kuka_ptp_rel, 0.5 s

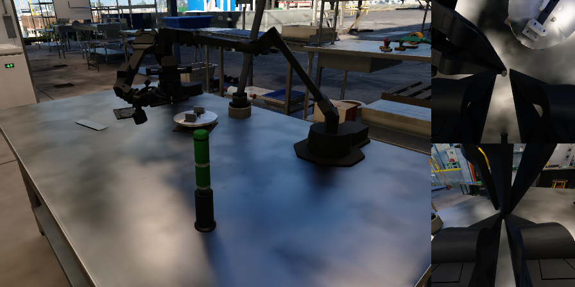R joints 38 43 74 87 79 64, 364 23 142, -49 86 -14, 87 50 -1, 3. L joints 55 38 44 0 98 -64, 362 33 163, 0 0 -100, -87 50 0, 18. Camera 915 945 438, -58 -71 -40, -77 64 -3

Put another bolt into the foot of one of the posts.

R: GRIP(0.0)
L: PTP_REL {A1 0.08, A2 -0.10, A3 0.10, A4 -0.04, A5 0.09, A6 -0.03}
L: GRIP(0.0)
